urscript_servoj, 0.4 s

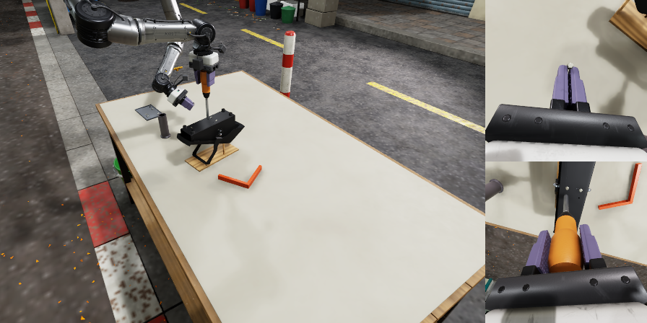R joints 61 26 -82 86 65 -83 -31, 532 -109 336, -1 0 -100, 100 2 -1, 37. L joints 7 15 -79 78 -46 -74 110, 309 66 101, 78 19 -59, 23 -97 0, 2. Torso joints 636. Base. Camera 1166 -1004 788, -37 70 -61, 88 47 0
servoj([1.0560, 0.4563, -1.4368, 1.4988, 1.1284, -1.4412, -0.5481]) # right
rq_move(154) # right
servoj([0.1285, 0.2696, -1.3817, 1.3667, -0.7942, -1.2947, 1.9122]) # left
rq_move(250) # left
set_torso([0.636])
set_base([0.000, 0.000, 0.0000])

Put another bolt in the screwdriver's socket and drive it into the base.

servoj([1.0495, 0.4590, -1.4398, 1.5008, 1.1171, -1.4301, -0.5442]) # right
rq_move(255) # right
servoj([0.1338, 0.2545, -1.3824, 1.3424, -0.8115, -1.3168, 1.9342]) # left
rq_move(254) # left
